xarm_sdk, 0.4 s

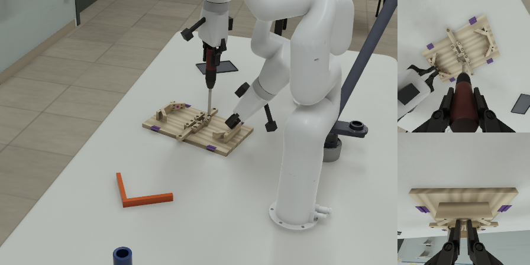R 280 10 75, 53 -15 -83, 29 96 1, 11. L 376 -62 243, 3 0 -100, 70 -71 2, 34. Camera 65 1464 896, 19 -84 -51, -97 -24 4
right.set_servo_cartesian([279.7, 10.2, 74.9, 179.2, 33.6, 162.5])
right.set_gripper_position(105)
left.set_servo_cartesian([376.0, -61.7, 243.4, 179.1, -1.2, 44.8])
left.set_gripper_position(322)

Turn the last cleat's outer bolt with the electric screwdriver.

right.set_servo_cartesian([278.6, 6.4, 67.0, 179.5, 33.3, 162.7])
right.set_gripper_position(107)
left.set_servo_cartesian([376.3, -59.9, 239.1, 179.1, -1.2, 44.8])
left.set_gripper_position(0)
